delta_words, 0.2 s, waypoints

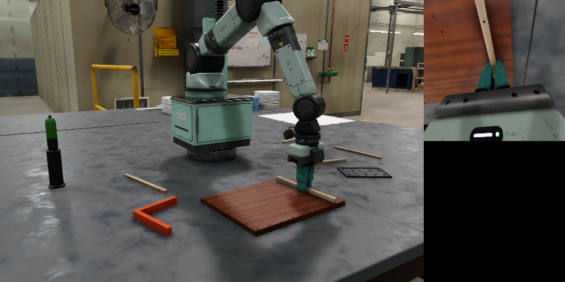R 261 342 925, 0 100 0, 83 0 55, 9. Camera 371, 0 22 97, 100 0 0

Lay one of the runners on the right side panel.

R down 2 close 9
